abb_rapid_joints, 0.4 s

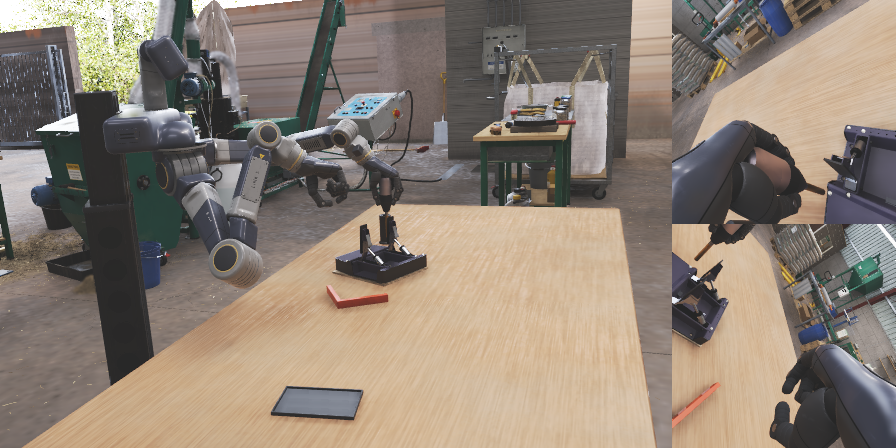R joints 64 57 -41 129 48 -104 1, 433 -311 262, 26 -27 -93, 94 29 18, 2, tips 17 34 106, 19 60 108, 7 43 74, -10 40 66, -21 39 59. L joints 12 86 -75 61 56 -72 39, 664 28 189, 0 1 -100, -98 18 0, 27, tips 13 -23 124, 23 -65 126, 6 -65 126, -10 -43 56, -22 -42 51. Torso joints 505. Base. Camera 104 -1782 580, 21 95 -23, 97 -23 -6
T_ROB_R: MoveAbsJ [64.3,56.7,-40.9,128.6,48.3,-104.2,0.6], vmax, fine, tool0;
T_ROB_R: g_MoveTo 2.2;
T_ROB_R: Set_thumb [17.4,34.3,106.3];
T_ROB_R: Set_index [18.5,59.8,107.8];
T_ROB_R: Set_middle [6.5,43.3,74.3];
T_ROB_R: Set_ring [-9.9,40.1,65.9];
T_ROB_R: Set_little [-21.4,38.9,59.3];
T_ROB_L: MoveAbsJ [12.2,85.7,-75.1,61.4,55.7,-71.6,38.9], vmax, fine, tool0;
T_ROB_L: g_MoveTo 27.0;
T_ROB_L: Set_thumb [13.3,-22.8,124.4];
T_ROB_L: Set_index [23.1,-64.8,126.0];
T_ROB_L: Set_middle [5.9,-64.7,125.7];
T_ROB_L: Set_ring [-10.1,-43.3,55.7];
T_ROB_L: Set_little [-21.7,-41.5,51.0];
Set_torso [504.7];
Set_base [0.0,0.0,0.0];

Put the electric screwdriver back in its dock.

T_ROB_R: MoveAbsJ [64.3,56.6,-40.9,128.6,48.4,-104.2,0.6], vmax, fine, tool0;
T_ROB_R: g_MoveTo 2.1;
T_ROB_R: Set_thumb [17.7,35.2,105.8];
T_ROB_R: Set_index [18.9,59.1,107.6];
T_ROB_R: Set_middle [6.5,43.2,74.3];
T_ROB_R: Set_ring [-9.9,40.2,65.5];
T_ROB_R: Set_little [-21.1,38.6,59.7];
T_ROB_L: MoveAbsJ [12.2,85.8,-75.1,61.5,55.8,-71.8,38.9], vmax, fine, tool0;
T_ROB_L: g_MoveTo 12.3;
T_ROB_L: Set_thumb [15.3,-45.8,118.5];
T_ROB_L: Set_index [22.1,-50.8,122.0];
T_ROB_L: Set_middle [5.8,-56.8,122.8];
T_ROB_L: Set_ring [-10.4,-42.9,55.6];
T_ROB_L: Set_little [-21.3,-41.5,51.0];
